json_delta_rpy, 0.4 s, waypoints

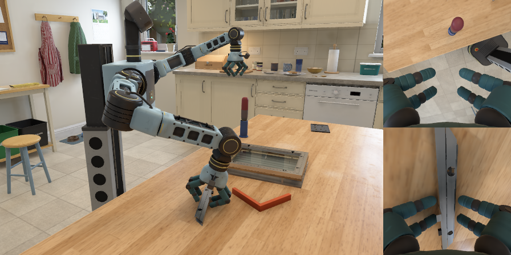R 347 -444 0, -30 6 -95, -94 17 30, 32, tips 18 -24 109, 19 24 109, -19 24 109, -19 -24 109. L 513 325 301, 0 0 -100, -76 -64 0, 35, tips 19 26 110, 19 -25 110, -19 -25 110, -19 25 110. Base. Camera 345 -1257 485, -4 96 -28, 100 4 -1

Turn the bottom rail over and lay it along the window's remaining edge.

{"right": {"position": {"x": -0.4, "y": 0.7, "z": -3.2}, "rotation": {"roll": -0.1, "pitch": 0.6, "yaw": -0.4}, "grip": 0.14, "thumb": {"thumb_x": 0.0, "thumb_y": 8.6, "thumb_z": -0.4}, "index": {"index_x": 0.0, "index_y": -9.3, "index_z": 0.0}, "middle": {"middle_x": 0.0, "middle_y": -9.3, "middle_z": 0.0}, "ring": {"ring_x": 0.0, "ring_y": 8.5, "ring_z": -0.4}}, "left": {"position": {"x": 0.2, "y": -0.7, "z": 0.3}, "rotation": {"roll": 0.5, "pitch": -0.2, "yaw": 0.0}, "thumb": {"thumb_x": 0.0, "thumb_y": -0.6, "thumb_z": 0.0}, "index": {"index_x": 0.0, "index_y": -0.5, "index_z": 0.1}, "middle": {"middle_x": 0.0, "middle_y": 0.1, "middle_z": -0.1}, "ring": {"ring_x": 0.0, "ring_y": 0.7, "ring_z": 0.1}}, "base": {"forward": 0.1, "left": 0.2, "turn_left": 0.0}}
